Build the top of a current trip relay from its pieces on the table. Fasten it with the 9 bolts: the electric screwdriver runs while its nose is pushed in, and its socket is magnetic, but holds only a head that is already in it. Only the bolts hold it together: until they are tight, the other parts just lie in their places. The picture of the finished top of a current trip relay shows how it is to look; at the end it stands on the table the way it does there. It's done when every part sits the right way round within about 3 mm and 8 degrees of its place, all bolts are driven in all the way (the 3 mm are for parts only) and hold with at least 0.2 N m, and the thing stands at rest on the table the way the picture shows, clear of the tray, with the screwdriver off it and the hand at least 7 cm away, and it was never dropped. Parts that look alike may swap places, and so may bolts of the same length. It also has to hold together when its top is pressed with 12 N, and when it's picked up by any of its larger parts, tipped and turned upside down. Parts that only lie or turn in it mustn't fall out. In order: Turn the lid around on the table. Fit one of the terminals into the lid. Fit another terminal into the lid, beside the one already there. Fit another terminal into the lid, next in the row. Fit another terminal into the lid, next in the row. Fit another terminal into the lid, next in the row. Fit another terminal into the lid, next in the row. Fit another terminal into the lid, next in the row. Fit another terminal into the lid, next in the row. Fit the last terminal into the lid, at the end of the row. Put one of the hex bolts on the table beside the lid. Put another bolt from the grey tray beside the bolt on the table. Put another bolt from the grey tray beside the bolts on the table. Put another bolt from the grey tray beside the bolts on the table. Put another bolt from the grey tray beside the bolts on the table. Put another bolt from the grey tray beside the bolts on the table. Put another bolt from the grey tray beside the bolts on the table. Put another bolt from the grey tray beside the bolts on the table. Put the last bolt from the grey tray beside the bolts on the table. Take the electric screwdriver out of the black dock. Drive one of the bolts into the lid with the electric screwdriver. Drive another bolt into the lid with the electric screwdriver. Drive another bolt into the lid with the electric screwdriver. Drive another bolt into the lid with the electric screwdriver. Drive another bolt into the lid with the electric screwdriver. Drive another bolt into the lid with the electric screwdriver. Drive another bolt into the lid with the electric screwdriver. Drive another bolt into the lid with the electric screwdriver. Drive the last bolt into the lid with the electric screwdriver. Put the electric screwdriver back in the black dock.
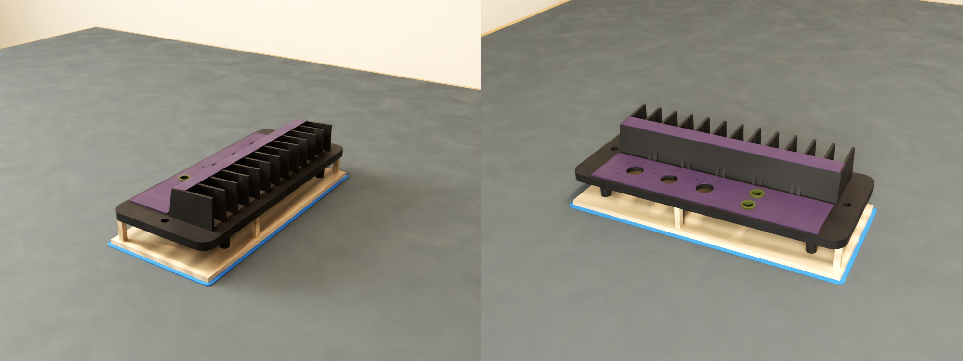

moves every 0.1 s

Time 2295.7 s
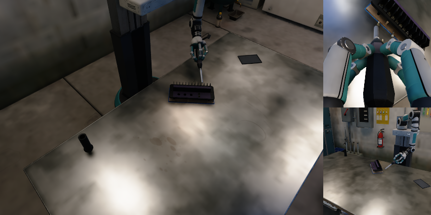C549 R560715540507553416404526508026t500480645i520494645m513517646r487518646l479493645e552580593

hold
hold
Ri461509467
hold
hold
hold
Rt500527482
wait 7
Rl537517468
hold
Rr526466464
Rt500526482
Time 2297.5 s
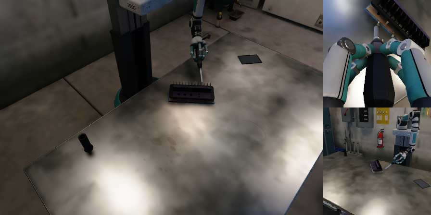C549 R560715540507553416404526508026t500480645i519494645m513517646r487518646l479493645e552580593

hold
hold
Rm470469465
hold
hold
hold
hold
hold
Ri461509468
hold
hold
hold
hold
hold
Rm470470465
Rt501526483
hold
hold
hold
hold
Rm469470465
hold
hold
hold
Rr526466463
hold
Ri462509468
hold
hold
Rl537518468
hold
hold
Rt501525483
hold
hold
Rt501525483
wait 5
Rt501525484
Rt501525484
Rt501525484
hold
Rt501525484i462509469
Rt501525484
Rt501525484
Rt501525484
Rt501525484
Rt501525484
Rt501525484m468471465
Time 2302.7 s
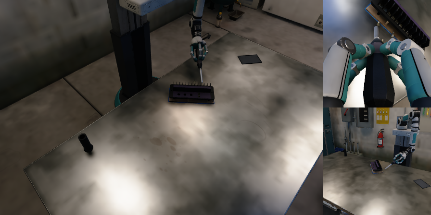C549 R560715540507553416404526508026t500480645i519494645m513517646r487518646l479494645e552580593

Rt501525484
Rt501525484
Rt501525484r526465462
Rt501525484
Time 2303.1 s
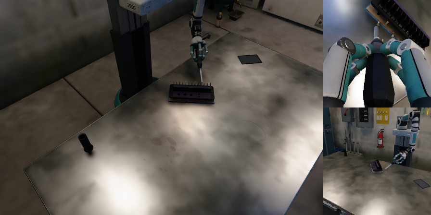C549 R560715540507553416404526508026t500480645i519494645m513517646r487518646l479493645e552580593

Rt501525484
Rt501525484m469470465
Rt501525484r527466462
Rt501525484
Rt501525484
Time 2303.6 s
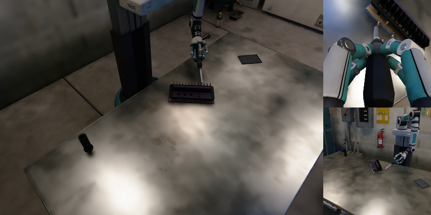C549 R560715540507553416404526508026t500480645i519494645m513517646r487518646l479493645e552580593

Rt501525484m469471466
Rt501525484
Rm469471465
hold
hold
hold
hold
hold
hold
hold
hold
Rt501524484
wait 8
Rm468471465
Rt501524485
hold
hold
R498498499
R497498494501498501500
R495497489502497502500
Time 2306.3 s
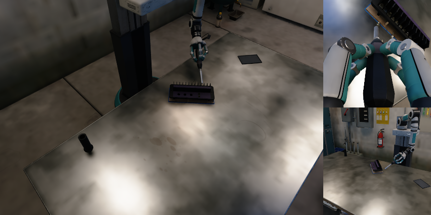C549 R560715539508554416403525507026t500480645i519494645m512517646r487518646l479493645e552580592

R493497486502496502500r527465461
R493498488502496501500l537519468
R496499492
R499499496
